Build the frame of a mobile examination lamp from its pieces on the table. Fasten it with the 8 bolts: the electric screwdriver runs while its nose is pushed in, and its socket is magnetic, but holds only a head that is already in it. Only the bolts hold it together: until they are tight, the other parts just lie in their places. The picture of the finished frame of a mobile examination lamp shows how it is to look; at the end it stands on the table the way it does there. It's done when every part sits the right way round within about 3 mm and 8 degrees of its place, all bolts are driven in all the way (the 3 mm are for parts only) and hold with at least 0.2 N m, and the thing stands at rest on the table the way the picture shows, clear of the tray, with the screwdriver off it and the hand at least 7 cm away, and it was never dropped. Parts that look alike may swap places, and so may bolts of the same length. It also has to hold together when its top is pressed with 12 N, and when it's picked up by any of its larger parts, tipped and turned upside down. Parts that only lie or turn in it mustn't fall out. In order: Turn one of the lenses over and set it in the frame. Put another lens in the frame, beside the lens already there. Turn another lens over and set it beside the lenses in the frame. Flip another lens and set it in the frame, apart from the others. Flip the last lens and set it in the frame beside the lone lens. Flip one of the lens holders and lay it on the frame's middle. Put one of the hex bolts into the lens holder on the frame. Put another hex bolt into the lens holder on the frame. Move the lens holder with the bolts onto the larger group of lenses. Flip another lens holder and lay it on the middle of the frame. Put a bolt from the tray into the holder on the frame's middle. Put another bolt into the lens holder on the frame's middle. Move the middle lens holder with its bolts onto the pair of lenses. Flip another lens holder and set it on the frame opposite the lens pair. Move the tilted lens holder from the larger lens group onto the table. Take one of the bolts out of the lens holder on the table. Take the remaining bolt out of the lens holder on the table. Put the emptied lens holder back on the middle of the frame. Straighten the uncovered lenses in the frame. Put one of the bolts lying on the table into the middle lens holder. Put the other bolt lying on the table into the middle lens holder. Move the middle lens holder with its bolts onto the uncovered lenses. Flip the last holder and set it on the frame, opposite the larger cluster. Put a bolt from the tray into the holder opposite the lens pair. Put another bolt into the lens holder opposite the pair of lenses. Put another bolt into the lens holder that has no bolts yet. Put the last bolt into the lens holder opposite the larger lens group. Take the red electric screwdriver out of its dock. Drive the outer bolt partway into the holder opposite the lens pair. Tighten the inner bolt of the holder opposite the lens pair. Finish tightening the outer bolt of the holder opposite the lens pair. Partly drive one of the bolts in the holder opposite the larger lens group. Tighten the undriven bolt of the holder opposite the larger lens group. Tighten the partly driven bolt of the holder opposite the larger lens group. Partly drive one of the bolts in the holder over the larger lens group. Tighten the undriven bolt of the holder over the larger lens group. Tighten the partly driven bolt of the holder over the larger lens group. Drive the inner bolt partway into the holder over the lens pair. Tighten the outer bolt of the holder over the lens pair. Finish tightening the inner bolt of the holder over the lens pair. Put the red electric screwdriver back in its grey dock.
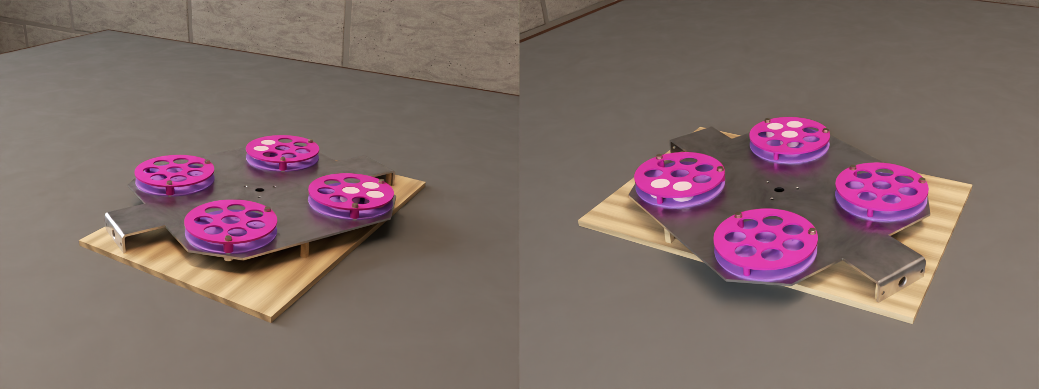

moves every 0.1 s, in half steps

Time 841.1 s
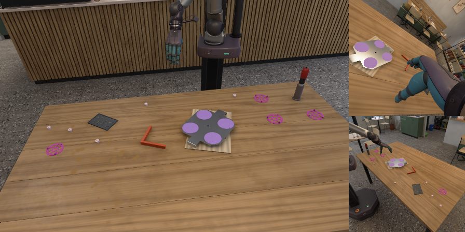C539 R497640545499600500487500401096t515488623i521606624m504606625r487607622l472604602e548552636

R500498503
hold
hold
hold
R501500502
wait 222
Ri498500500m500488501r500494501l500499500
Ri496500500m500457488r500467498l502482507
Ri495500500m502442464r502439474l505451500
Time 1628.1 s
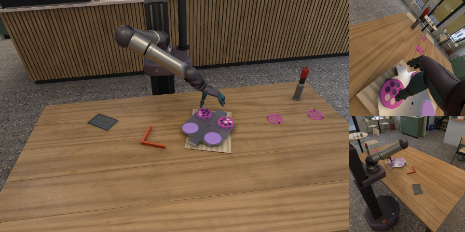C539 R544698520504600497598496518096t515491624i521603625m504603625r487604622l472599605e441601523

B500557500
B500562499
B499567499
B499570500
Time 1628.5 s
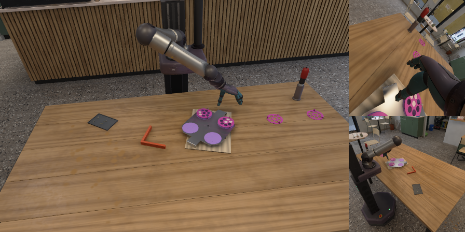C539 R569698522504600497598496518096t515491624i521603625m504603625r487604622l472599605e466601526

B500572500
B500572500
B500570499
B500567500
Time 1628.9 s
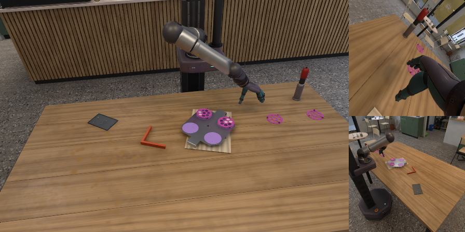C539 R596698525504600497598497518096t515491624i521603625m504603625r487604622l472599605e496601530

B500563500
B500558500
B500551499
B500543500
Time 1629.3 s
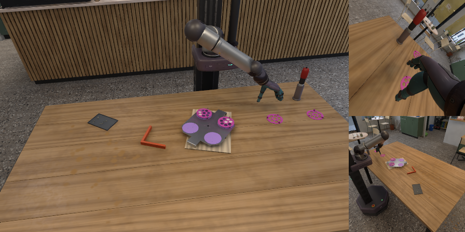C539 R621698528504600497598497518096t515491624i521603625m504603625r487604622l472599605e520601532

B499534500
B499525500
R497498502 B500515500
hold
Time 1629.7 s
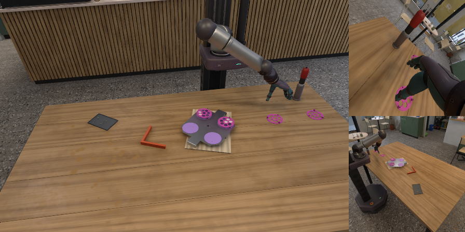C539 R635698530504600497598497518096t515491624i521603625m504603625r487604622l472599605e531601534

hold
hold
hold
hold
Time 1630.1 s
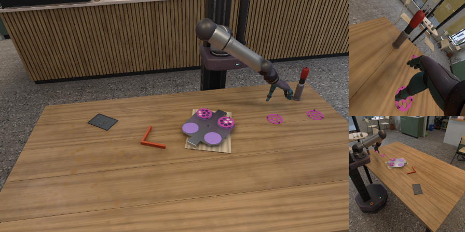C539 R635698530504600497598497518096t515491624i521603625m504603625r487604622l472599605e532601534

hold
hold
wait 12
Ri500501500m500493500r500499500
Rt500499499i498502499m500474494r500481500l500497502
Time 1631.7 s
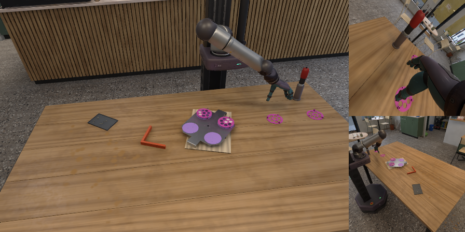C539 R635698530504600497598497518096t515491624i521603625m504603625r487604622l472599605e532601534

Rt500498499i496502499m501451475r501450485l503466503
Rt500497499i495503498m502452455r502443460l507442483
Rr503463448l506450457
Rr501488464l503478455
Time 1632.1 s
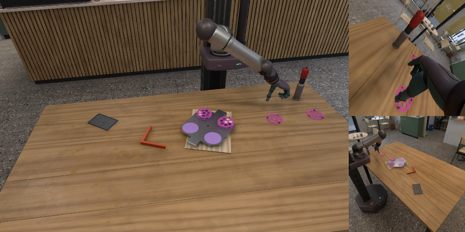C539 R635698530504600497598497518071t515488623i516602625m506545584r489541582l479540586e532601534

Rm501498493r501499485l500497477
Rm500499494r500500496l500502493
Rm500500496l500501497
Rr500500499
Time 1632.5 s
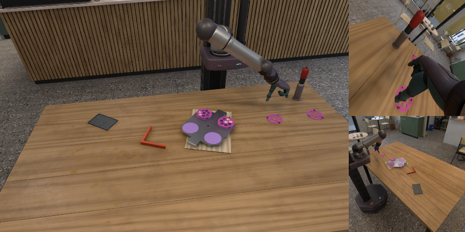C539 R635698530504600497598497518070t515488623i515601625m506543575r490540567l479539562e532601534

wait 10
R498500501500502497500
R497500500500502493500t500512501i500494500
R496502495502506486500t500517500i500489500
R496502491503508480500t500515497i500489499
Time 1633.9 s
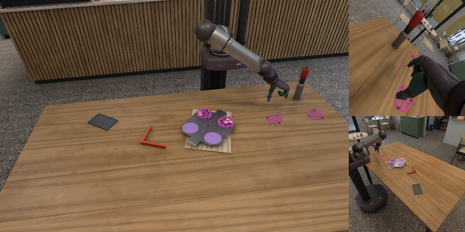C539 R635698529507600497598494517055t515499624i515594626m506544575r490540566l478539560e530603534

R493504487504512472500t500512491i500489490
R492506486504518468500t500512484i500488482
R492508486503524466500t501510487i501490485
R494508485498528467500t501511492i502491493
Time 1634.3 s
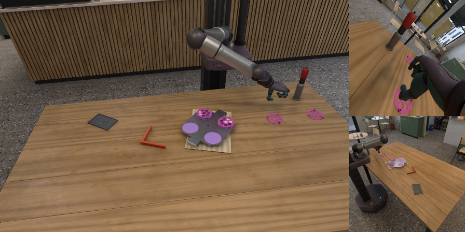C539 R635699527522597498597478508030t516515609i516578609m506544575r490540566l478539560e520613535

R494510485496532471500t501509498i501493499
R497510485495536476500t500505498i501494498m500500499r500500499l501500498
R497510485494540482500t500509497i501490496m500500497r500500497l501500497
R498510487492542489500t501514495i502486494r500500497
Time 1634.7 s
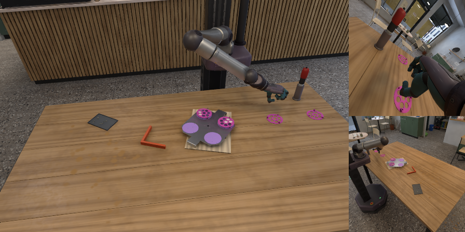C539 R634701524535593491593465491016t517525606i517568606m506544573r490540565l479539559e517613536

R498508487489542495500t501514495i502488495m500500497r500500497l501500497
R497506485490544503500t501508498i501493499m500500497r500500497
R498506484487544509500t501506499i501494500m500500497r500500497l501501497
R498506484487544517500t501506499i501494500m500500497r500500497
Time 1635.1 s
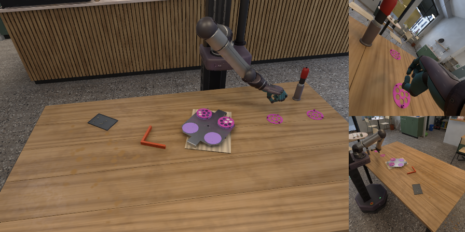C539 R634702522532592479588463472000t518539602i519556603m506544569r490540561l479539555e535598534

R498506484486542522500m500500497r500500497l500500498
R499506486487540527500t499490504i498509505m500500503r500500503l500499502
R501506487488538531500t499490504
R501506487489536533500
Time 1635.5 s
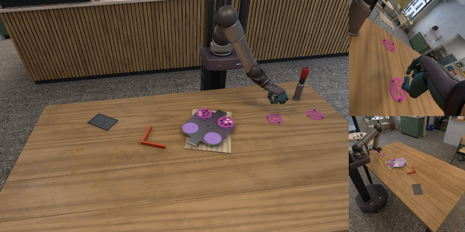C539 R634703519517593469585470457000t518537604i519558606m506543569r490540561l479539555e557587535

R503504488490534537500m500500502r500500502l500500502
R503504488491530539500m500500502r500500502
R506504491492528540500m500500502r500500502l500500502
R507504493494526539500m500500502r500500502
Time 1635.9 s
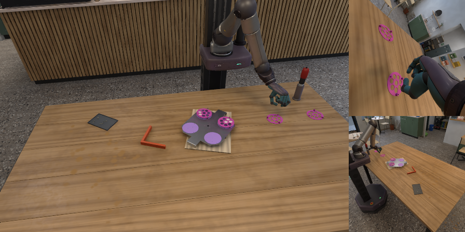C539 R633705516490592462580485441006t517532606i518563608m506543572r491540564l479539558e578580542

R508504494496522535500m500500502l500500501
R506504495498518531500l500500501
R503502498499512523500
R502502499499508516500
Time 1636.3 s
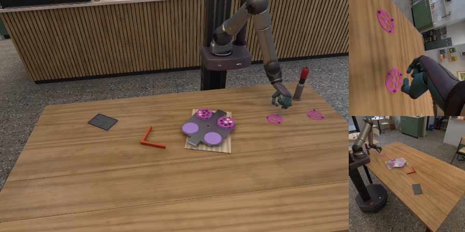C539 R633705514470588463574497433007t517532606i518563608m506543574r491540566l479539559e591578548

R500500500
hold
hold
hold
hold
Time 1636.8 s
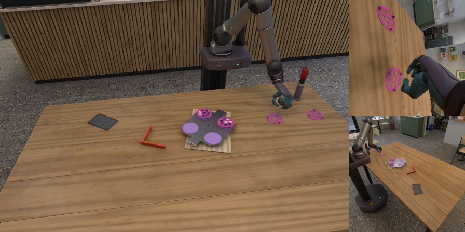C539 R633705514466587463573500432007t517532606i518563608m506543574r491540566l479539559e593578549

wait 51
R500502503498500501500
R501508504495500504500e511514492
R502518506488500511500
R507532510481498518500
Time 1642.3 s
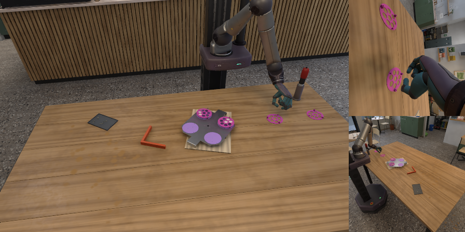C539 R633707514464584460573500432007t517532606i518563608m506543574r491540566l479539559e595580548

R509542513475498523500
R511550515473498524500
R508548514475498520500
R504544509483498515500
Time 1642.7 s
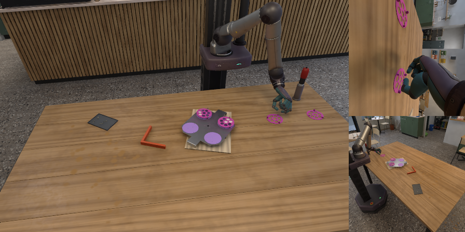C539 R635713516455575451574500433007t517532606i518563608m506543574r491540566l479539559e607590547

R502538506
R500530503495500504500
R500522503
R498514501
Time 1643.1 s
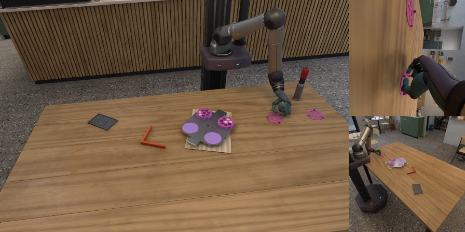C539 R635719516453571447574500433007t517532606i518563608m506543574r491540566l479539559e613596546

hold
hold
hold
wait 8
Rt500505500i500495500
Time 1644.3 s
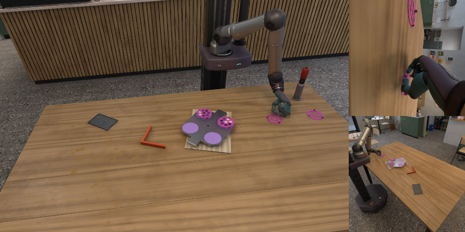C539 R635720516453571447574500433006t517532606i518563608m506543574r491540566l479539559e613597546

hold
Ri500495500
Ri501495500
Ri501495500
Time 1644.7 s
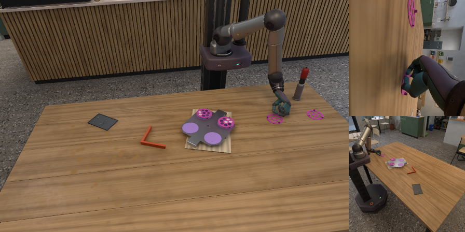C539 R635720516453571447574500433000t517537606i519556608m506543574r491540566l479539559e613597546

Rt500501500i501495500
Rt500498500i500499499
Rt500501499i500497498m500500498r500501498l500501499
Rm500500497r500500497l501500497
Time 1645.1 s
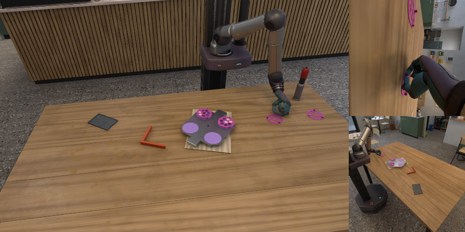C539 R635720516453571447574500433000t517536606i519553607m506543573r491540565l479539559e613597546

Rt500503499m500500497l501500497
Rm500500497r500500497l501500497
Ri500498499m500500497
Rm500500497r499501498l500501498
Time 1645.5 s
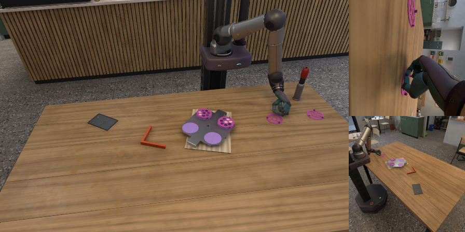C539 R635720516453571447574500433000t517537606i519553607m506543569r491540561l479539555e613597546

Rm500500497r499501498
Rm500501498
Rr500501499l500501499
Rr500501499
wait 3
R498498501502500499500
R498494501505500496500
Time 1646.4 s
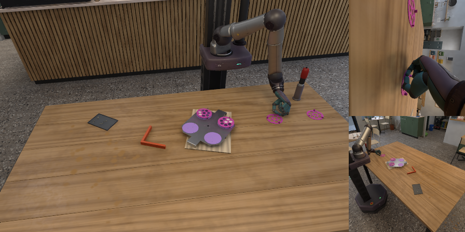C539 R635720516453571448574500433000t517537606i519553607m506544567r490541559l478541554e613597546

R498488501509500491500
R497480500517500485500
R497474500524500478500i501497499
R495468496530500473500
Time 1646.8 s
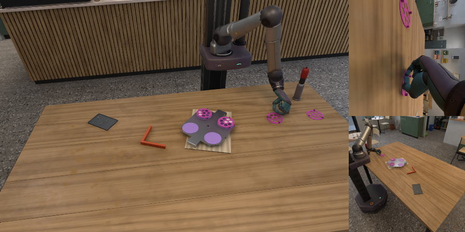C539 R635717516459579454574500433000t517537606i519553608m506544567r490541559l478541554e608593545

R493464497533500471500t501503499
R492462496537500469500e395446485
R492464496535500467500
R491464494537500466500i500497498
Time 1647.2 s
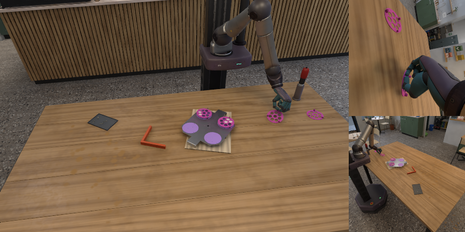C539 R635713516473592470574500433000t518537606i520552608m506544567r490541559l478541554e593584543

R491466494535500467500
R491468494537500469500
R491470494537500469500
R490472493537500469500
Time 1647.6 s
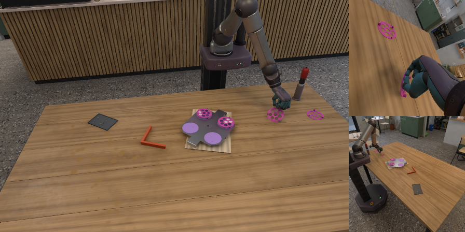C539 R634708516490599489574500433000t518537606i519552608m506544567r490541559l478541554e577579542

R490474493537500466500
R489476491537500466500
R489478491537500466500
R487478489535500467500
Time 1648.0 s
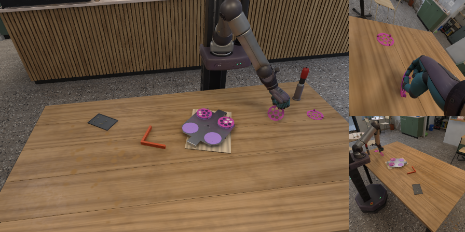C539 R634705515508599509574500433000t518537606i519552608m506544567r490541559l478541554e559582539

R487480489535500467500
R489482488535500467500
R489486488535500467500
R489488488535500467500
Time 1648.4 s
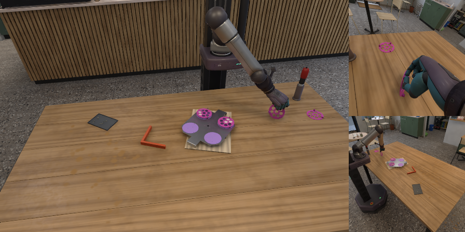C539 R633703514525593527574500433000t518537606i519552608m506544567r490541559l478541554e543589536

R486492488535500467500
R486494488535500467500
R486498488535500467500
R486500488535500467500
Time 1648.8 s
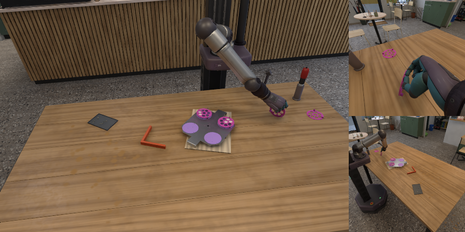C539 R631702512540580544574500433000t518537606i519552608m506544567r490541559l478541554e531600534

R485504486537500469500e461576487
R485508486537500469500
R485512486537500469500
R486514488537500466500
